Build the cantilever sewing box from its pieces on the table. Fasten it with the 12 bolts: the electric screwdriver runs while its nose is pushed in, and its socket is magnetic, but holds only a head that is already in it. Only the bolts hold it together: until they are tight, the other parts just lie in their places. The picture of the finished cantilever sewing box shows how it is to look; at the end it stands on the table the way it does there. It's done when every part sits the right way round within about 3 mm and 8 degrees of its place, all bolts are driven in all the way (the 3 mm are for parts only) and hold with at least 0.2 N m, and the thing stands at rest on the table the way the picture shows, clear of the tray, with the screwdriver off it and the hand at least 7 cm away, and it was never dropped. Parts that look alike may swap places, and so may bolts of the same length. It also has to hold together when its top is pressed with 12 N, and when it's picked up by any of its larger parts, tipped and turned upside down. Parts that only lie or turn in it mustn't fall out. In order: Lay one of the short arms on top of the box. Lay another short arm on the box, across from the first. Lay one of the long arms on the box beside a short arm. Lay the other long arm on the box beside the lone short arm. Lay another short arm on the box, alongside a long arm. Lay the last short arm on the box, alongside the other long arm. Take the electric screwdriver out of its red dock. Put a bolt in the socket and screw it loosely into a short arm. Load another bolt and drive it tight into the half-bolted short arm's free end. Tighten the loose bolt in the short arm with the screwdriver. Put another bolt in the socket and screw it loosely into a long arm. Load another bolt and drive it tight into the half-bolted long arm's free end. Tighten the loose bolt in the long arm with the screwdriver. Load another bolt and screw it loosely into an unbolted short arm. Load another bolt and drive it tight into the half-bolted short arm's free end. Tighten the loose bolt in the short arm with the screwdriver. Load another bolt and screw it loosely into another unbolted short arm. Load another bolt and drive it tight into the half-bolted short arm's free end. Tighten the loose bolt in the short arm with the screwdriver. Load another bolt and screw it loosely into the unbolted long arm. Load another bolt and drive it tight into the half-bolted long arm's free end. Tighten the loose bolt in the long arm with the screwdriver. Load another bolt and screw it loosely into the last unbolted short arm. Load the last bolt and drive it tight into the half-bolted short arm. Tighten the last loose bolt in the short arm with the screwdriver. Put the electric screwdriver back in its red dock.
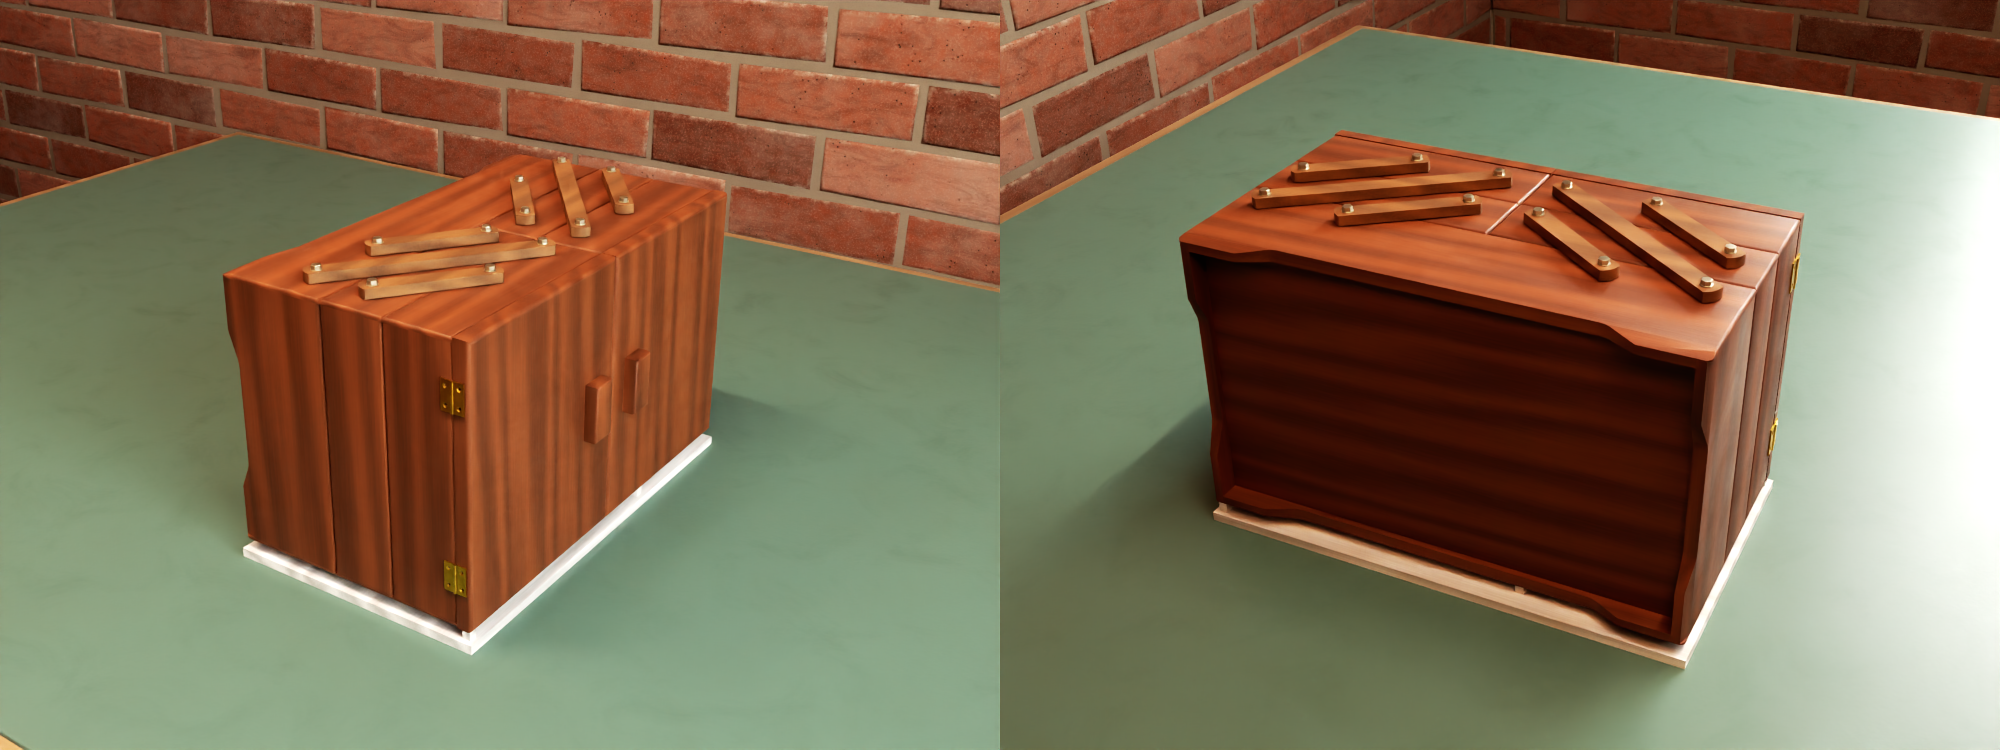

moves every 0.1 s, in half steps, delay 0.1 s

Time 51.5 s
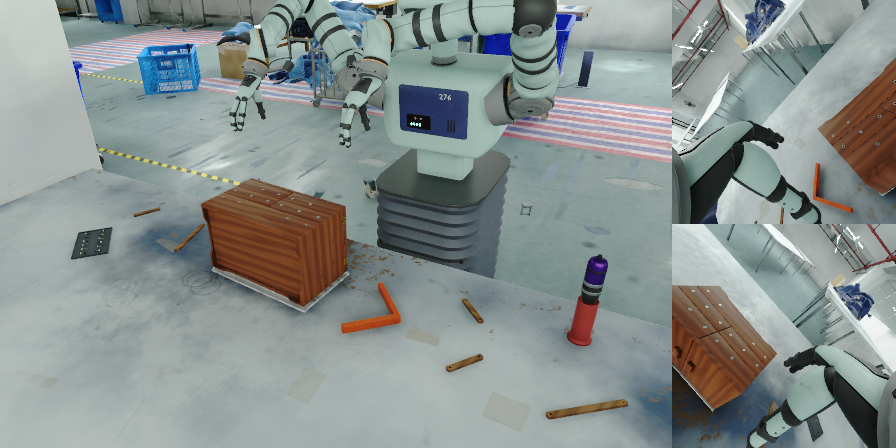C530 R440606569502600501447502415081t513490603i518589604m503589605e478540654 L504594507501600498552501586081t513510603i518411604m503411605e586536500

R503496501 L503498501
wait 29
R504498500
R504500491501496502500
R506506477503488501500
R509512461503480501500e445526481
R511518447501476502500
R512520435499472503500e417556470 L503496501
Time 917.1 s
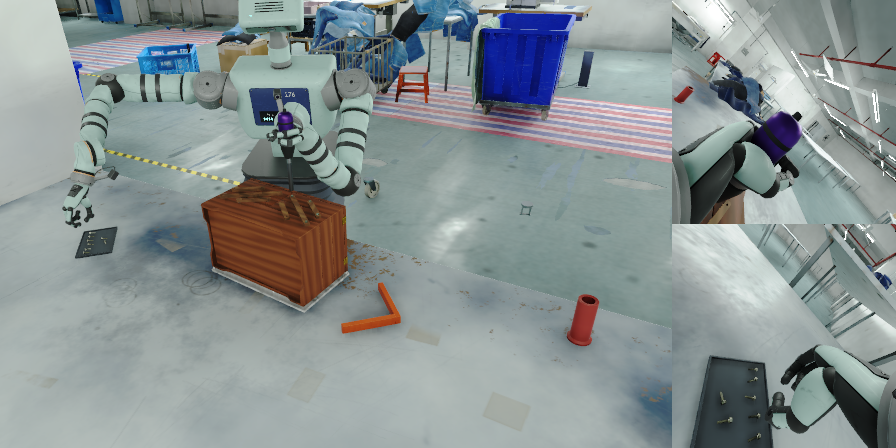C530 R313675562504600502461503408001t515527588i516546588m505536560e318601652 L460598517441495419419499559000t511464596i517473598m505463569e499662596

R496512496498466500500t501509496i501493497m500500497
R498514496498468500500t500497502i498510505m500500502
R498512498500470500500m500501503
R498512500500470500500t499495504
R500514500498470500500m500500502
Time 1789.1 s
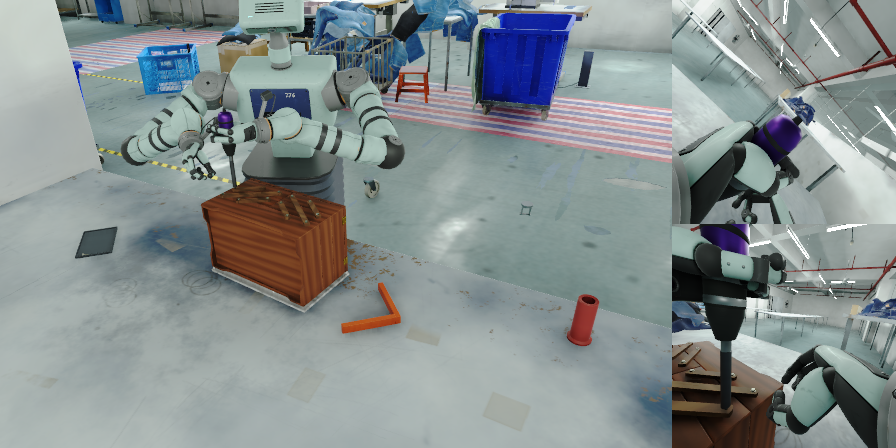C530 R414633540557572461467476409005t515527590i515552591m506537562e341639617 L417599542401493510511496599000t511462597i517473598m505463569e529632578

L502486504
hold
Li504518486
hold
hold
Li504519484
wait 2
Li504518486
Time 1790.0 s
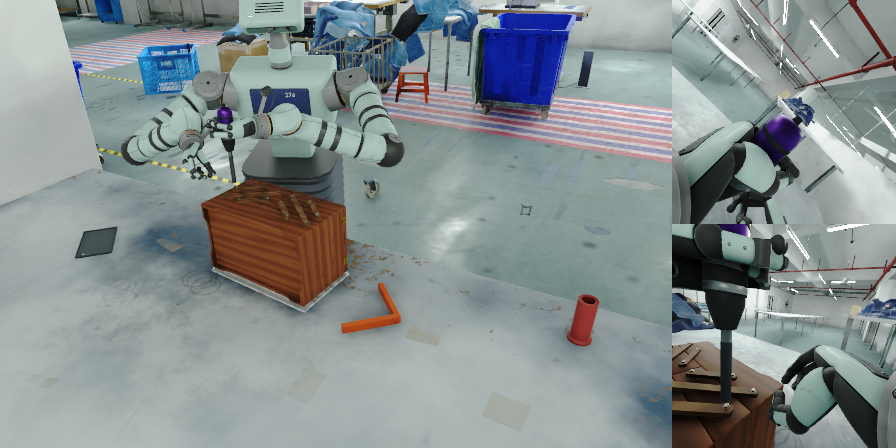C530 R414633540557572461467476409005t515527590i515552591m506537562e341639617 L418598542401493510511496599000t511462597i517473597m505463569e529631577

hold
hold
Li504519484
hold
hold
Li504518486
hold
hold
Li504519484
hold
hold
Li504518486
hold
hold
Li504519484
hold
hold
Li504518486
hold
hold
Li504519484
hold
hold
Li504518486
hold
hold
Li504519484
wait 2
R500496502t500499500i500501500 Li504518486
R492486502500498502500
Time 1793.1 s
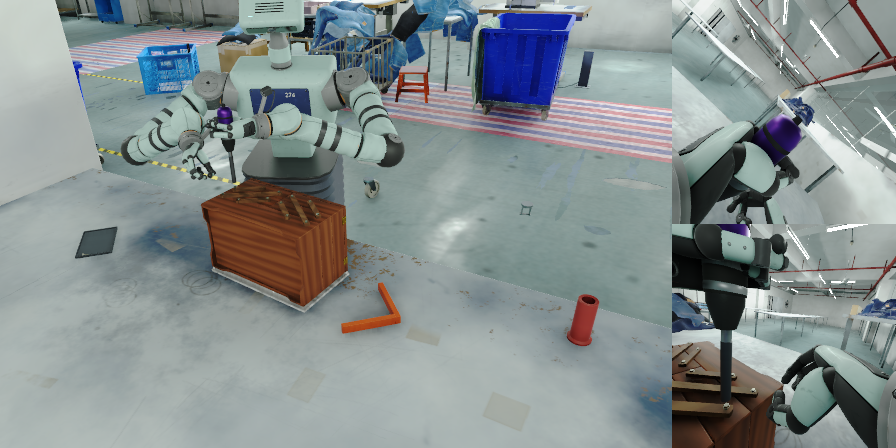C530 R414633540557572461467476409005t515527590i515552591m506537562e341639617 L418598542401493510511496599000t511462597i517474597m505463569e529631577

R478478503502496504500
R456474504504494506500 Li504519484
R432476506506492508500
R414492509506488508500
R404508509507488510500 Li504518486
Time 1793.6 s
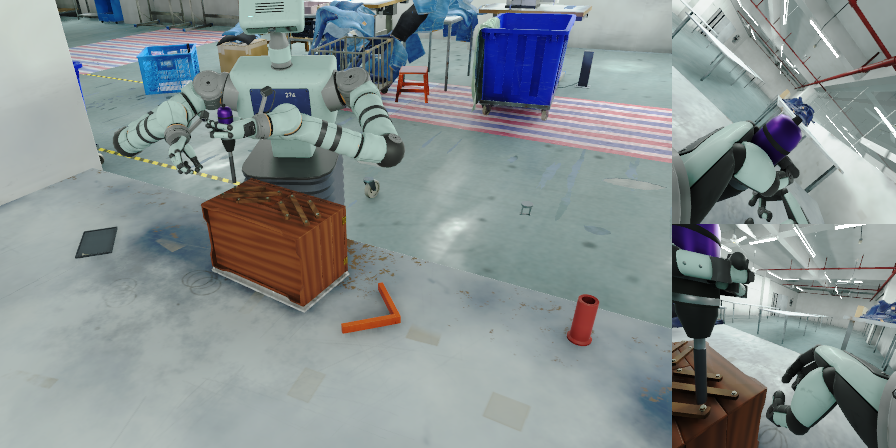C530 R402629541555577466474478406007t514526590i515553591m506537562e331630625 L418598542401493510511496599000t511462597i517474597m505463569e529631577

R404520509507488510500
R408526507507488510500
R410530505507488510500 Li504519484
R410534505507488510500
R408538507507488510500
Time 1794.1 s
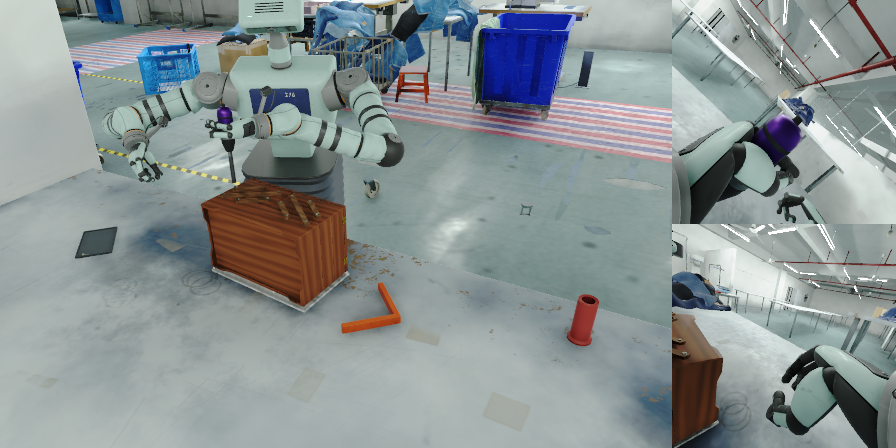C530 R375637543552583478487482403007t514526590i515553591m506537562e322624641 L418598542401493510511496599000t511462597i517473598m505463569e529631577

R408540507507490512500 Li504518486
R410542507507490512500
R412544507507488510500
R416546509507488510500 Li504519484
R418548508507488512500
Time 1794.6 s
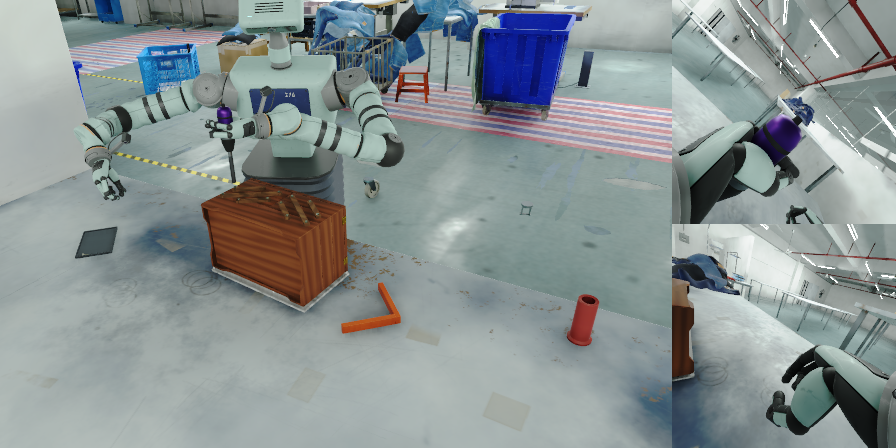C530 R349649544546588488499487401007t514526590i515553591m506537562e321625646 L417598542401493510511496599000t511462596i517473598m505463569e529631577

R418550508507488512500
R420554506509488512500 Li504518486
R424558506509488512500
R426562504507490512500
R432566504507490512500 Li504519484
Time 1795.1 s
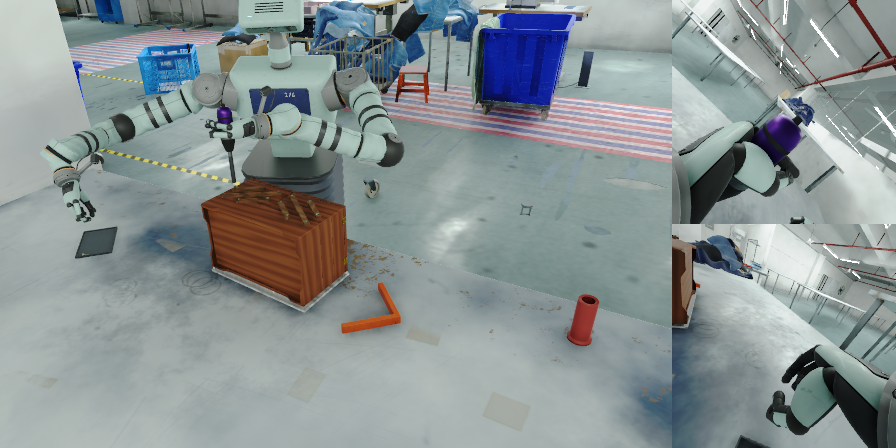C530 R326666546539592499512494401007t514526590i515553591m506537562e325631639 L417598542401493510511496599000t511462597i517473598m505463569e529631577

R442568503507490512500
R456566502507490512500
R470558504505492510500 Li504518486
R486540503502496508500
R496520502502498506500 L502494504
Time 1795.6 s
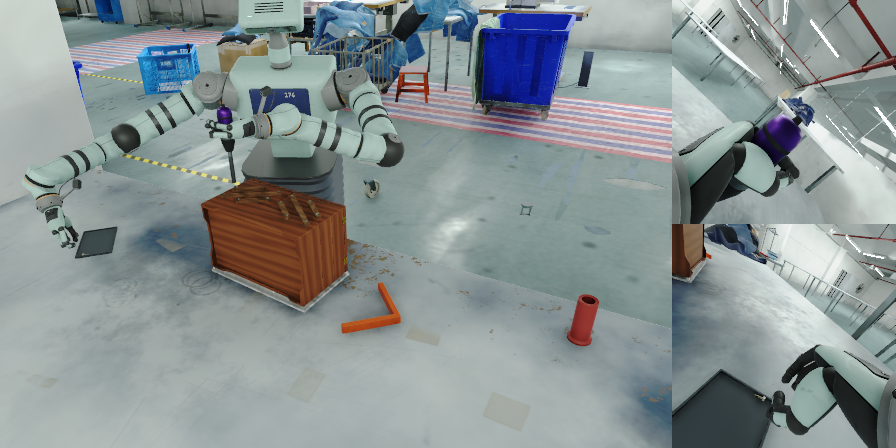C530 R312684547532594507521500402007t514526590i515553591m506537562e332634627 L417598542401493510511496599000t511462597i517473598m505463569e529631577

R500506504 Li504519484
hold
hold
Li504518486
hold
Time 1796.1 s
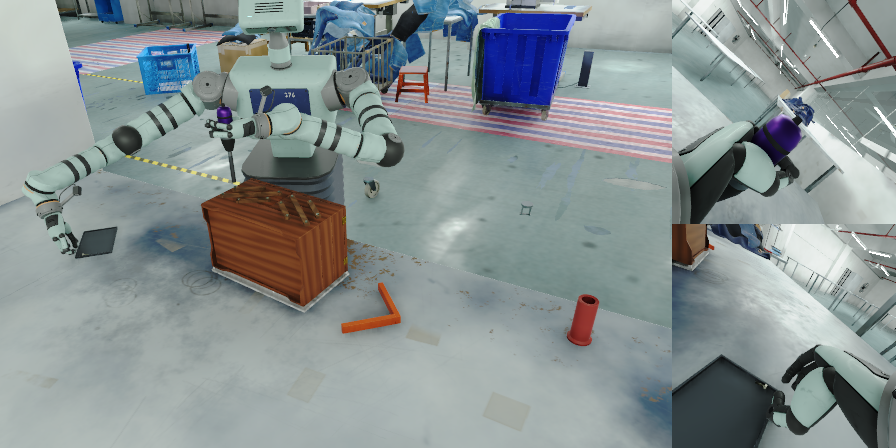C530 R312686547530595508521502402007t514526590i515553591m506537562e332634626 L417597542401493510511496599000t511462597i517473598m505463569e529631577

hold
Li504519484
hold
hold
Li504518486
hold
hold
Li504519484
hold
hold
Li504518486
hold
hold
Li504519484
hold
hold
Li504518486
hold
hold
Li504519484
hold
hold
Li504518486
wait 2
Li504519484
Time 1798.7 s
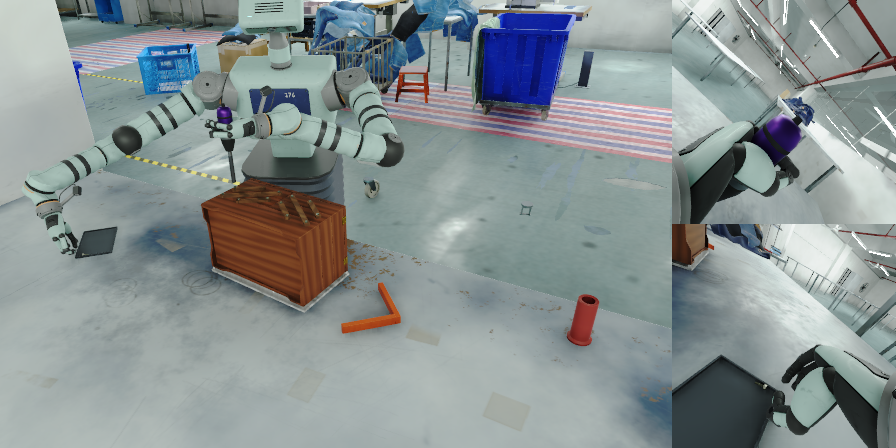C530 R312686547530595508521502402007t514526590i515553591m506537562e332634626 L417597542401493510511496599000t511462597i517473598m505463569e529631577

hold
hold
Li504518486
hold
hold
Li504519484
hold
hold
Li504518486
hold
hold
Li504519484
hold
hold
Li504518486
hold
hold
Li504519484
hold
hold
Li504518486
hold
hold
Li504519484
hold
hold
Li504518486
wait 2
Li504519484
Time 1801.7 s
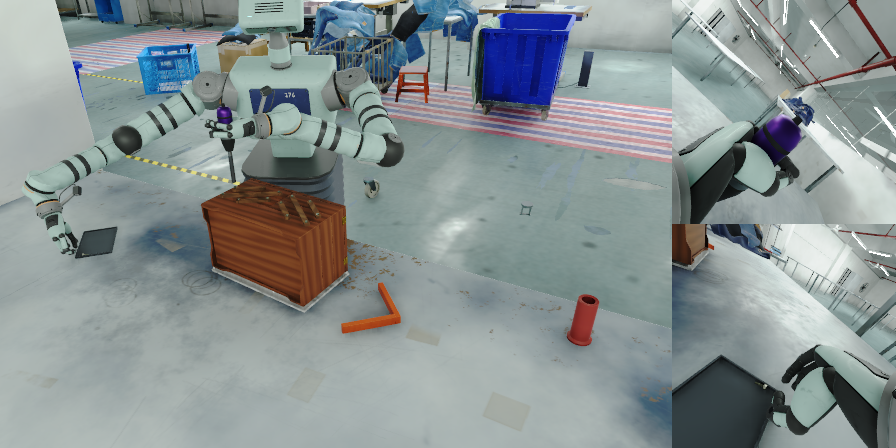C530 R312686547530595508521502402007t514526590i515553591m506537562e332634626 L417597542401493510511496599000t511462597i517473598m505463569e529631577

hold
hold
Li504518486
hold
hold
Li504519484
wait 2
Li504518486
R506496504
R514500505500498500500
R522504507500496500500 Li504519484
R524510507500494500500
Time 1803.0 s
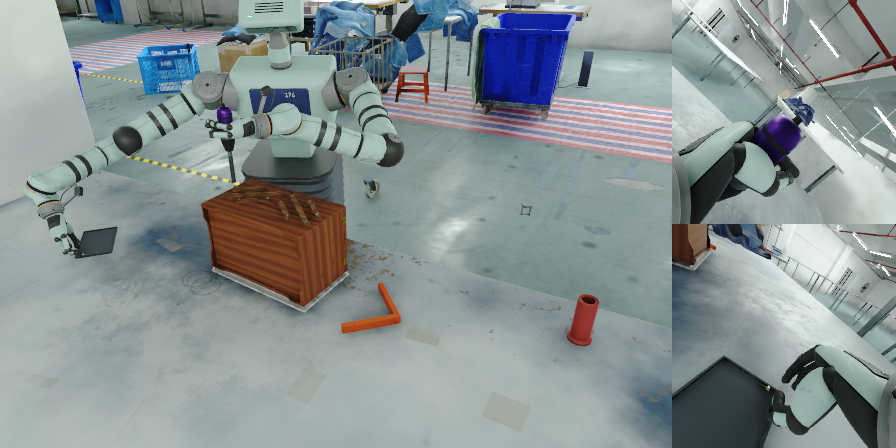C530 R314687547530595509523502403007t514526590i515553591m506537562e332635627 L417597542401493510511496599000t511462597i517473598m505463569e529631577

R518512507
R510510507500502500500 Li504518486
R504506508500510500500
R501498510500522500500
R501494512500532500500 Li504519484
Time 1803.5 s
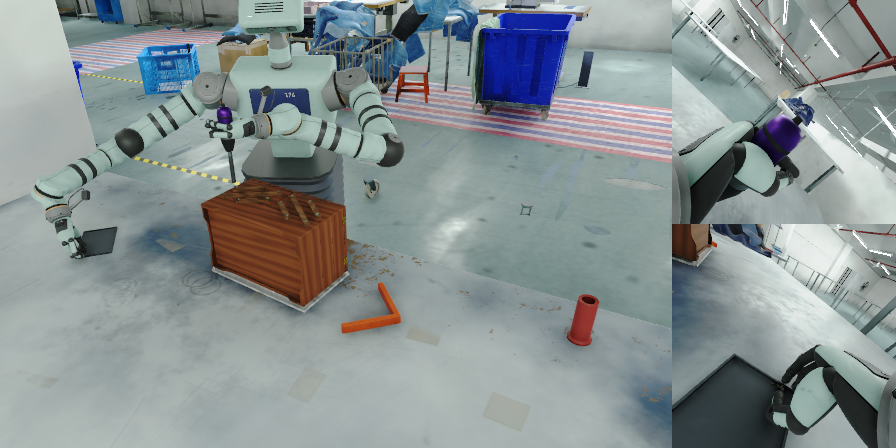C530 R316690548531595507516502401007t514526590i515554592m506537562e330638633 L417598542401493510511496599000t511462596i517473598m505463569e529631577

R503494514500534500500i500499500
R503494514498536500500
R503496514498536500500i500495499 Li504518486
R503498516500536500500
R501500516500538500500i501492497
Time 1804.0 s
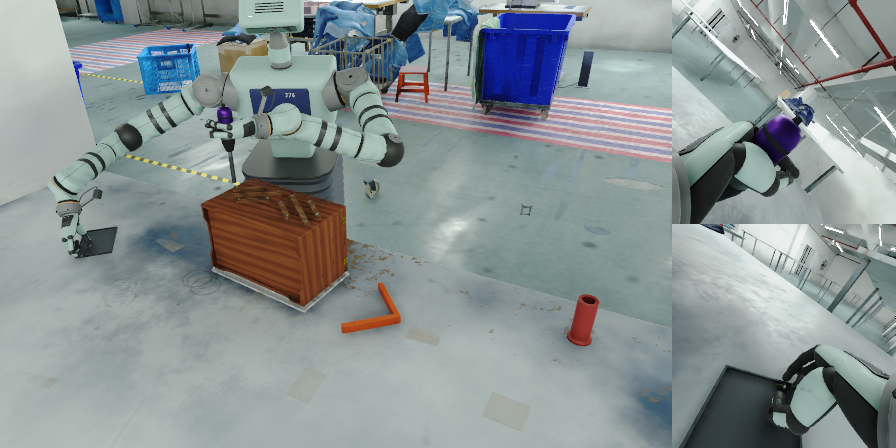C530 R317690550531595496482502402010t515526590i514558594m506537562e325637646 L418598542401493510511496599000t511462597i517473598m505463569e529631577

R503500516500538500500i501491497 Li504519484
R505500514500536500500i502490496
R505500514500536500500i502489496
R505498514502538500500i502489495 Li504518486
R507498514502536500500i501489495
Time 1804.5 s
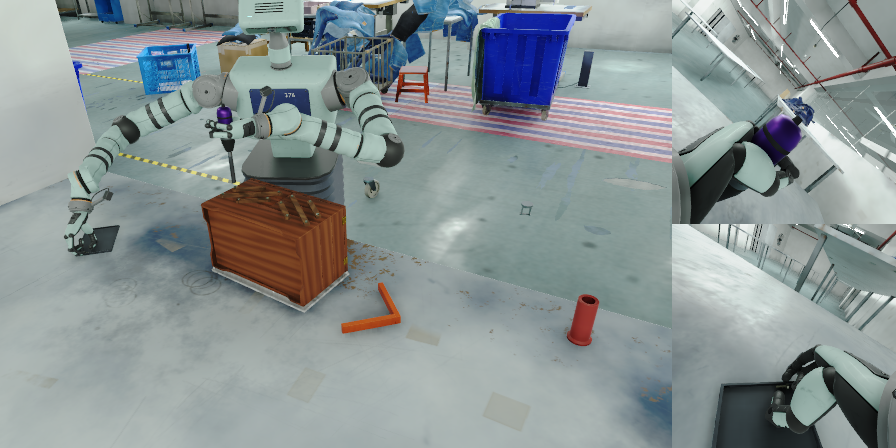C530 R318690552528595486449502414008t515526590i515556593m506537562e322634652 L417598542401493510511496599000t511462597i517473597m505463569e529631577

R507498514500532500500i501489495
R505496514500526502500 Li504519484
R503490510500516502500i501492496
R498482508502508504500t500502500i500497498
R492476508509504510500t500501500i500499500 Li504518486
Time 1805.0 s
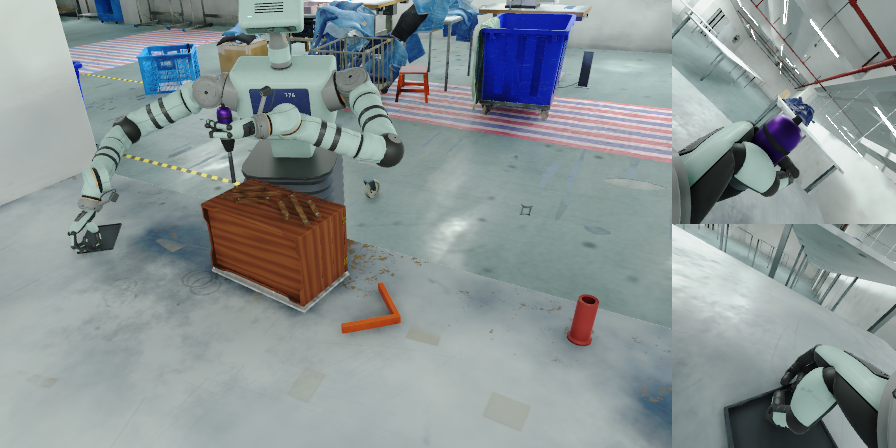C530 R318689554524595481433502425003t515526590i516547589m506537562e322634654 L417597542401493510511496599000t511462597i517474597m505463569e529631577

R490476507513504513500i499504503
R488482507515504517500i499504502
R490488507513504515500 Li504519484
R494490506508502508500
hold
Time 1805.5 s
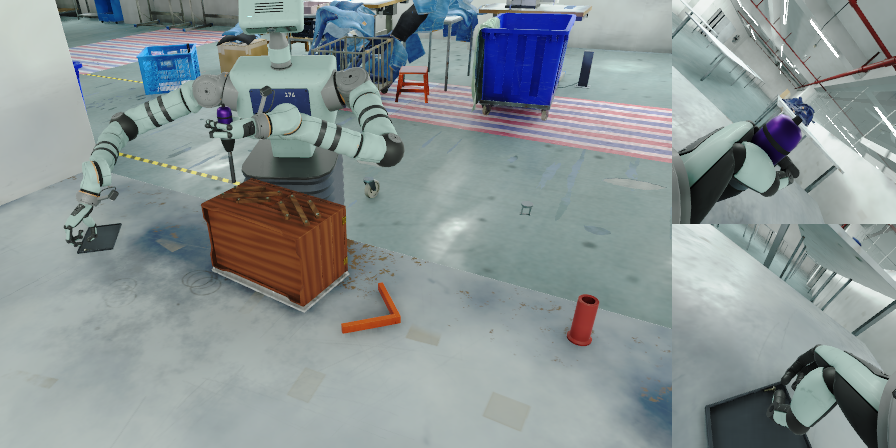C530 R315686556512599492431502428005t515527590i515551591m506537562e322631651 L417598542401493510511496599000t511462597i517473597m505463569e529631577

Li504518486
R502496502
hold
Li504519484
hold
hold
Li504518486
hold
hold
Li504519484
hold
hold
Li504518486
hold
hold
Li504519484
hold
hold
Li504518486
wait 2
Li504519484
